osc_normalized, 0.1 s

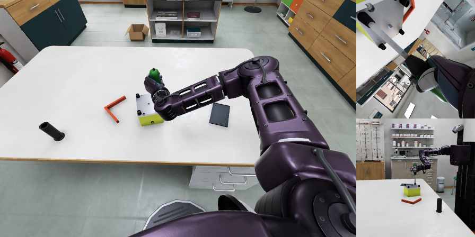R 608 -101 1003, 82 -56 -9, 55 83 -11, 0, tips 12 35 101, 18 37 104, 4 31 102, -10 38 102, -24 40 91. Base. Head -18 54. Camera 121 -25 1392, 56 -18 -81, -31 -95 0

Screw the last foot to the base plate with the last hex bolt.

[0.007, 0.005, 0.000, 0.000, 0.000, 0.000, 1.00, 0.000, 0.000, 0.000, 0.000, 0.000, 0.000, 0.000, 0.000, 0.000, 0.000, 0.000, 0.000, 0.000, 0.000, 0.000, 0.000, 0.000, 0.000, 0.000, 0.000]
